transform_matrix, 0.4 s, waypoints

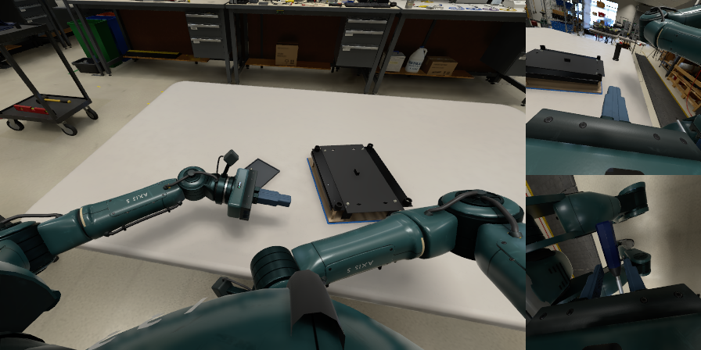R 152 23 758, -32 4 -95, 95 -1 -32, 37. L 418 17 867, 6 -99 -16, -100 -6 0, 0. Base. Head 10 45. Camera 109 14 1256, 70 12 -71, 17 -98 0
right matrix: 0.024 0.947 -0.321 0.152 0.999 -0.013 0.036 0.023 0.030 -0.322 -0.946 0.758; gripper: 0.037
left matrix: 0.011 -0.998 0.064 0.418 -0.157 -0.065 -0.985 0.017 0.987 0.001 -0.158 0.867; gripper: 0.000
base: 0.000 0.000 0.000
head: 0.174 0.787

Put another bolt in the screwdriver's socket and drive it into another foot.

right matrix: 0.025 0.946 -0.322 0.150 0.999 -0.014 0.037 0.024 0.030 -0.323 -0.946 0.751
left matrix: 0.014 -0.998 0.057 0.418 -0.161 -0.059 -0.985 0.018 0.987 0.004 -0.162 0.867
head: 0.173 0.788
